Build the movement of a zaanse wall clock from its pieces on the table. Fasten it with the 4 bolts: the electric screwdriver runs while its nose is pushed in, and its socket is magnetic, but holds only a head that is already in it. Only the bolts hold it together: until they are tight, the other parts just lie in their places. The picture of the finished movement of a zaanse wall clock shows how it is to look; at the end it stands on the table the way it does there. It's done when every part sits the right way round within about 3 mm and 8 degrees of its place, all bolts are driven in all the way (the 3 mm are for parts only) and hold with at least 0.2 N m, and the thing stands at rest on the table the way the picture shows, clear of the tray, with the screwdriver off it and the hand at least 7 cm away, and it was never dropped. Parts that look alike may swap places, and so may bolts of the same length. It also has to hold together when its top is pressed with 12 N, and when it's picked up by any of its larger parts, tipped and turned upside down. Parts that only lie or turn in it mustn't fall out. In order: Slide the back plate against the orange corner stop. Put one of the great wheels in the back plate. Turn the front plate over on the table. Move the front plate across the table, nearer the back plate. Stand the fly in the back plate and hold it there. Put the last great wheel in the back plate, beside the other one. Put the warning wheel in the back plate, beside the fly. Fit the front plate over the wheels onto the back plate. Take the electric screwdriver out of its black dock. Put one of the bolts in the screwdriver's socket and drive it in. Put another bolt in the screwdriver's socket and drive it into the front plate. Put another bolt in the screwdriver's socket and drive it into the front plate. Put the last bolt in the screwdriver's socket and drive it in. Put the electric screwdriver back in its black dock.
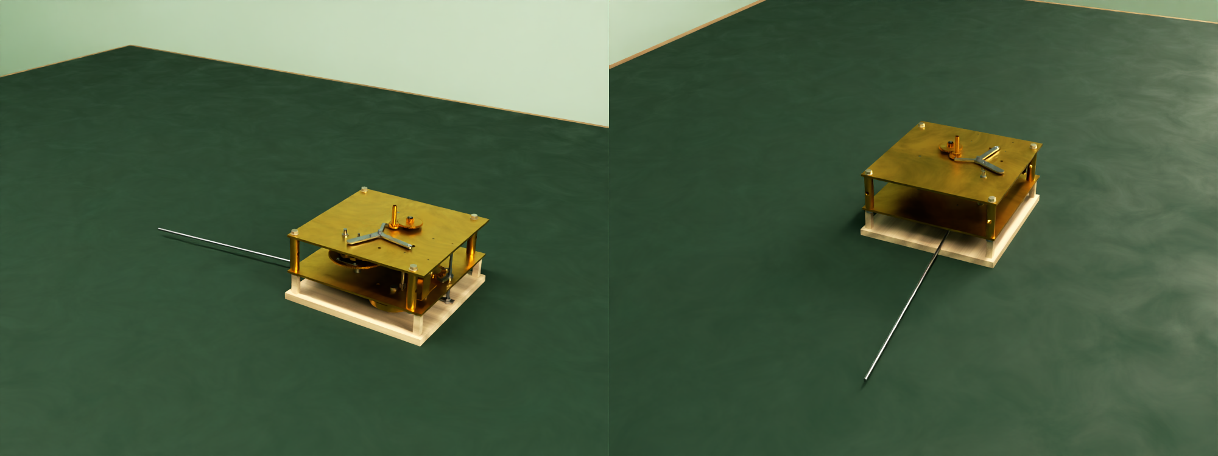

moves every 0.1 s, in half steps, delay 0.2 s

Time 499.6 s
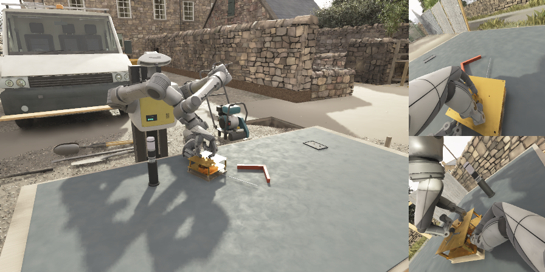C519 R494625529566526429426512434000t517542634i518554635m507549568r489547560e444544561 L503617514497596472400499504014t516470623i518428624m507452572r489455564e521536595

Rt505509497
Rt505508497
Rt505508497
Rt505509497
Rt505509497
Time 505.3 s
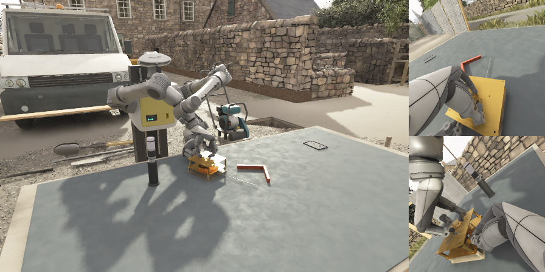C519 R494625529566526430426512434000t517542634i518554635m507549568r489547560e444544561 L503617514497596472400499504014t516470623i518428624m507452572r489455564e521536595

Rt505509497
Rt505509497
Rt505509497
Rt505509497
Rt505509497
Rt505509497
Rt505509497
Rt505509497
Rt505509497
Rt505509497
Rt505509497 L498498503499500497500
Rt505509497 L496498502
Rt505509497 L496498499
Rt505509497 L497496498
Rt505509497
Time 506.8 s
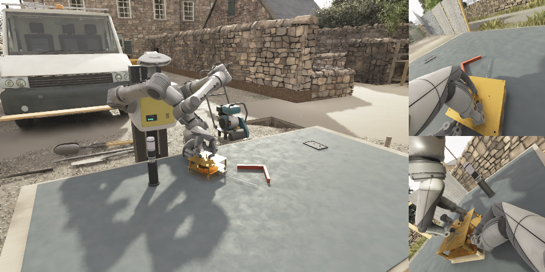C519 R494625529566526430426512434000t517542634i518554635m507549568r489547560e444544561 L503617514498596472400500504014t516470623i518428624m507452572r489455564e520536595

Rt505509497 L499496502
Rt505509497
Rt505509497
Rt505509497
Rt505509497
Rt505509497
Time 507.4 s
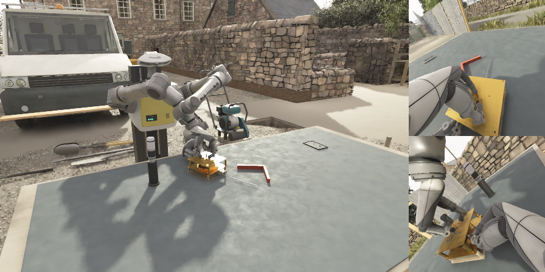C519 R494625529566526430426512434000t517542634i518554635m507549568r489547560e444544561 L503617514498596472400500504014t516470623i518428624m507452572r489455564e520536595

Rt505509497
Rt505509497
Rt505509497
Rt505509497
Rt505509497
Rt505509497
Rt505509497
Rt505509497
Rt505509497 L497496501499500497500
Rt505509497 L496494499
Rt505509497 L496494502
Rt505509497
Rt505509497 L499496504
Rt505509497
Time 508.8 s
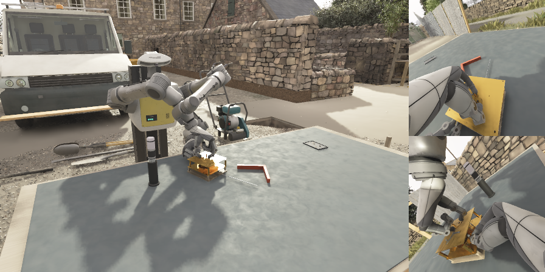C519 R494625529566526430426512434000t517542634i518554635m507549568r489547560e444544561 L503617513499596472400501504014t516470623i518428624m507452572r489455564e519536594

Rt505509497
Rt505509497
Rt505509497 L499496502
Rt505509497
Rt505509497
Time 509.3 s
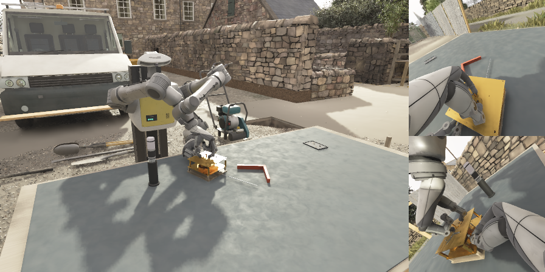C519 R494625529566526430426512434000t517542634i518554635m507549568r489547560e444544561 L503617514499596472400501504014t516470623i518428624m507452572r489455564e520536595

Rt505509497
Rt505509497
Rt505509497
Rt505509497
Rt505509497
Rt505509497
Rt505509497
Rt505509497
Rt505509497
Rt505509497 L499496504
Rt505509497
Rt505509497
Rt505509497 L497498501500502500500
Rt505509497
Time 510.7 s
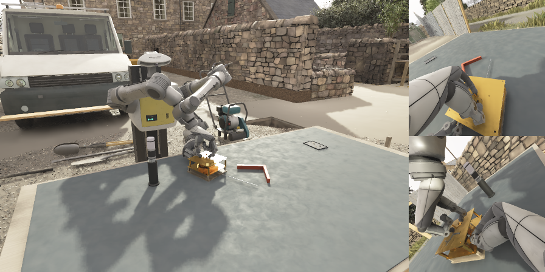C519 R494625529566526430426512434000t517542634i518554635m507549568r489547560e444544561 L503617514499596472400501504014t516470623i518428624m507452572r489455564e520536595

Rt505509497
Rt505509497 L496496502
Rt505509497
Rt505509497
Rt505509497
Rt505509497 L499496502
Rt505509497
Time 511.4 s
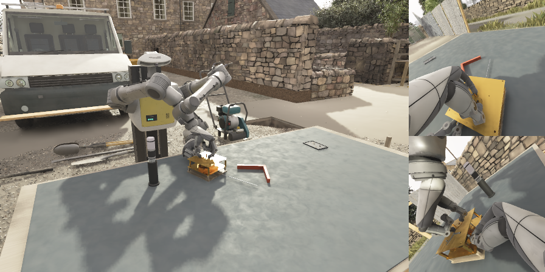C519 R494625529566526430426512434000t517542634i518554635m507549568r489547560e444544561 L503617514499596472400500505014t516470623i518428624m507452572r489455564e520536595

Rt505509497
Rt505509497
Rt505509497
Rt505509497
Rt505509497
Rt505509497
Rt505509497
Rt505509497
Rt505509497
Rt505509497
Rt505509497
Rt505509497
Rt505509497
Rt505509497
Rt505509497
Rt505509497
Rt505509497
Rt505509497
Rt505509497
Rt505509497
Rt505509497
Rt505509497
Rt505509497
Rt505509497
Rt505509497
Rt505509497
Rt505509497
Rt505509497
Rt505509497
Rt505509497
Rt505509497
Rt505509497
Rt505509497 L499496502
Rt505509497 L500496500
Rt505509497
Rt505509497
Rt505509497
Rt505509497
Rt505509497
Rt505509497
Rt505509497
Rt505509497
Rt505509497
Rt505509497
Rt505509497
Rt505509497
Rt505509497
Rt505509497
Rt505509497
Rt505509497
Rt505509497 L499498502
Rt505509497
Rt505509497
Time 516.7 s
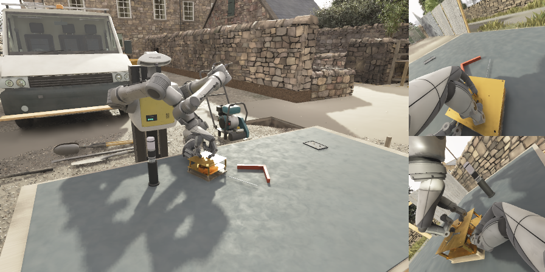C519 R494625529566526430426512434000t517542634i518554635m507549568r489547560e444544561 L503617514499596472400500505014t516470622i518428624m507452572r489455564e520536595

Rt505509497
Rt505509497
Rt505509497
Rt505509497
Rt505509497
Rt505509497
Rt505509497 L497498501
Rt505509497
Rt505509497
Rt505509497 L498496503
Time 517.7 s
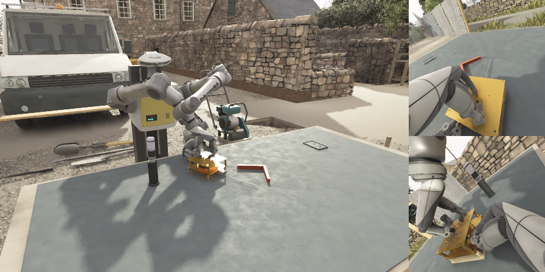C519 R494625529566526430426512434000t517542634i518554635m507549568r489547560e444544561 L503618514499596472400500505014t516470622i518428624m507452572r489455564e520536595

Rt505509497
Rt505509497 Le504514498
Rt505509497
Rt505509497
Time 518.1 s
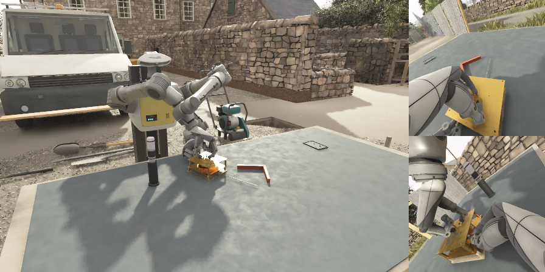C519 R494625529566526430426512434000t517542634i518554635m507549568r489547560e444544561 L503618514499596472400500505014t516470622i518428624m507452572r489455564e520536595

Rt505509497
Rt505509497
Rt505509497
Rt505509497
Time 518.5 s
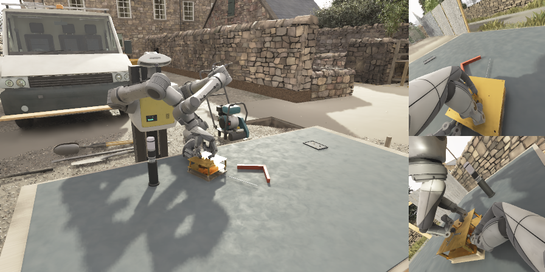C519 R494625529566526430426512434000t517542634i518554635m507549568r489547560e444544561 L503618514499596472400500505014t516470622i518428624m507452572r489455564e521537595

Rt505509497
Rt505509497
Rt505509497
Rt505509497
Rt505509497 L499496502
Rt505509497
Rt505509497
Rt505509497
Rt505509497
Rt505509497
Rt505509497
Rt505509497
Rt505509497
Rt505509497
Rt505509497
Rt505509497
Rt505509497
Rt505509497
Rt505509497
Rt505509497
Rt505509497
Rt505509497
Rt505509497 L499500502
Rt505509497 L499502502
Rt505509497 L497502501
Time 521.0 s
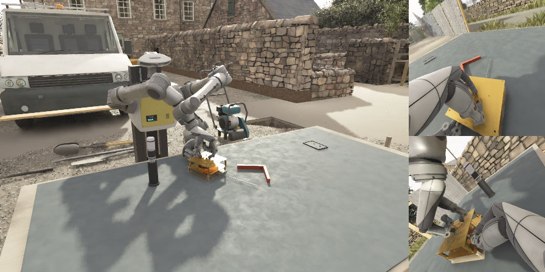C519 R494625529566526430426512434000t517542634i518554635m507549568r489547560e444544561 L503618514499596472400500505014t516470622i518428624m507452572r489455564e521537595

Rt505509497 Lt500495499
Rt505509497 Lt500495499
Rt505509497 Lt500495499
Rt505509497 Lt500495499
Rt505509497 Lt500495499
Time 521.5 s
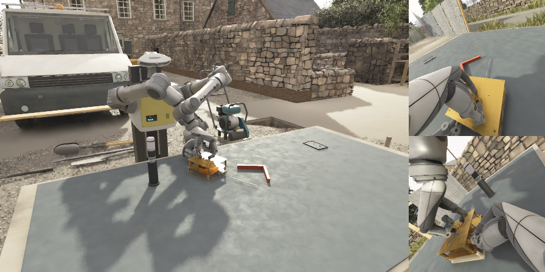C519 R494625529566526429426511434000t517542634i518554635m507549568r489547560e444544561 L503618514499596472400500505014t516470622i518428624m507452572r489455564e521538595

Rt505509497 Lt500495499
Rt505509497 Lt500495499
Rt505509497 Lt500495499
Rt505509497 Lt500495499
Rt505509497 Lt500495499
Rt505509497 Lt500495499
Rt505509497 Lt500495499
Rt505509497 Lt500495499
Rt505509497 Lt500495499
Rt505509497 Lt500495499
Rt505509497 Lt500495499
Rt505509497 Lt500495499
Rt505509497 Lt500495499
Rt505509497 Lt500495499
Rt505509497 Lt500495499
Rt505509497 Lt500495499
Rt505509497 Lt500495499
Rt505509497 Lt500495499
Rt505509497 Lt500495499
Rt505509497 Lt500495499
Rt505509497 Lt500495499
Rt505509497 Lt500495499
Rt505509497 Lt500495499
Rt505509497
Rt505509497
Rt505509497
Rt505509497
Rt505509497
Rt505509497
Rt505509497 Lt500496499
Rt505509497
Rt505509497
Rt505509497
Rt505509497
Rt505509497 L498498503
Rt505509497
Rt505509497
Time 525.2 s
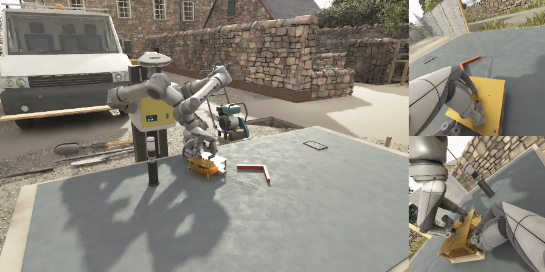C519 R494625529566526429426512434000t517542634i518554635m507549568r489547560e444544561 L503618514499596472400500505014t516470622i518428624m507452572r489455564e521538595

Rt505509497
Rt505509497 L497498501
Rt505509497
Rt505509497
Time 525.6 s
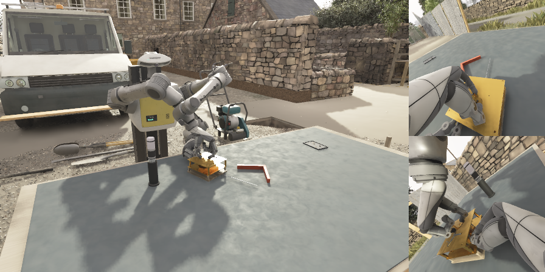C519 R494625529566526430426512434000t517542634i518554635m507549568r489547560e444544561 L503618514499596472400500505014t516470622i518428624m507452572r489455564e521538595

Rt505509497 Lt500495499
Rt505509497 Lt500495499
Rt505509497 Lt500495499
Rt505509497 Lt500495499
Rt505509497 Lt500495499
Rt505509497 Lt500495499
Rt505509497
Rt505509497
Rt505509497
Rt505509497
Rt505509497
Rt505509497
Rt505509497 L498498503499500497500
Rt505509497 L499498504
Rt505509497 L498498503499500497500
